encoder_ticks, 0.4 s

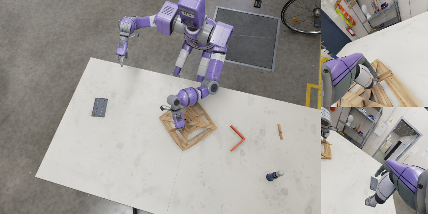R joints 29 60 36 133 70 -84 15, 438 -349 250, 26 5 -97, 95 17 26, 49, tips 15 3 124, 15 90 125, 6 44 74, -10 40 66. L joints 86 13 -43 75 4 -103 77, 658 156 79, 3 0 -100, -65 -76 -2, 0, tips 15 -37 124, 17 -57 125, 7 -44 70, -10 -41 62. Torso joints 354. Base. Camera 1177 352 1689, -34 -21 -92, -45 89 -3
2378,2728,2463,3557,2847,1096,2214,49,15,3,124,15,90,125,6,44,74,-10,40,66,3025,2195,1560,2900,2097,876,2923,0,15,-37,124,17,-57,125,7,-44,70,-10,-41,62,354,0,0,2048

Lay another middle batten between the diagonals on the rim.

2379,2728,2461,3554,2847,1098,2212,49,15,3,124,15,90,125,6,43,74,-10,40,66,3026,2193,1559,2896,2097,878,2923,0,15,-40,123,17,-54,124,7,-43,70,-10,-41,62,354,10,-59,2109
